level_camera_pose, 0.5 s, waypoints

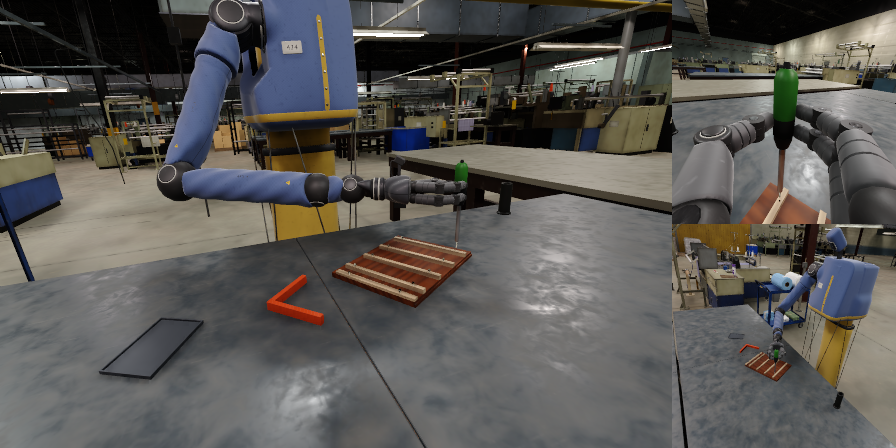R 290 184 781, 98 1 -20, -20 1 -98, 23, tips 0 -23 176, 15 22 177, -15 22 177. Base. Camera 374, -2 31 95, 100 6 0
R573546445598501480480501402023t500500500i500500500m500500500 B500500500

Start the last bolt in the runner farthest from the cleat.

R572547445598501480480501402008t500524490i500481493m500481493
